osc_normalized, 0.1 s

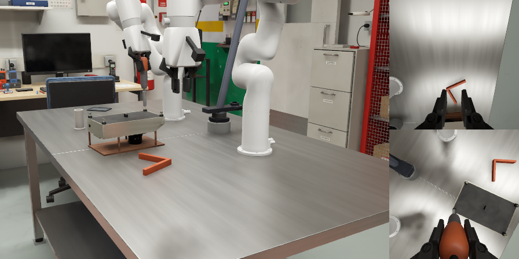R 328 -49 297, -15 27 -95, 87 50 0, 34. L 441 482 291, 0 0 -100, 100 0 0, 25. Camera 983 1499 439, -48 -84 -23, -87 50 0

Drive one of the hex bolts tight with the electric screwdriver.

[-0.002, 0.000, -0.002, 0.000, 0.000, 0.000, 0.99, 0.001, -0.003, 0.000, 0.000, 0.000, 0.000, 0.43]
